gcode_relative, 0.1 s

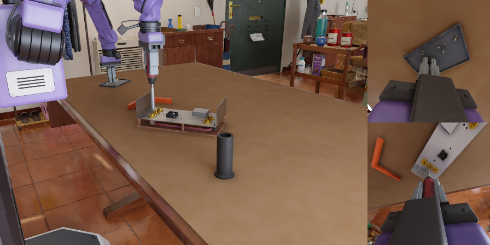R 415 -78 939, -1 1 -100, -5 -100 -1, 28. L 452 524 784, 0 3 -100, 100 -3 0, 8. Base. Camera -7 -1072 1155, 45 82 -35, 88 -48 -2

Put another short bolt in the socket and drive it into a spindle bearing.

T1 G91 G1 X0.0 Y0.0 Z0.0 A0.0 B0.0 C0.0 S0.0
T2 G91 G1 X0.2 Y0.0 Z-1.4 A0.0 B0.0 C0.3 S9.0
